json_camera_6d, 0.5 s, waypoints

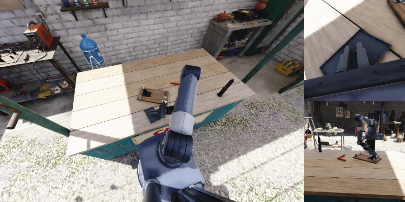R 5 103 915, -88 14 45, 15 -81 56, 13. Base. Camera 1604, 0 -57 -82
{"arm": {"position": [0.005, 0.103, 0.915], "rotation": [-0.449, -0.564, -0.693, 0.155, -0.813, 0.562], "gripper": 0.013}, "base": [0.000, 0.000, 0.000]}

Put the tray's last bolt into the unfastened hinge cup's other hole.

{"arm": {"position": [-0.002, 0.110, 0.929], "rotation": [-0.449, -0.563, -0.694, 0.155, -0.814, 0.560], "gripper": 0.013}, "base": [0.000, 0.000, 0.000]}
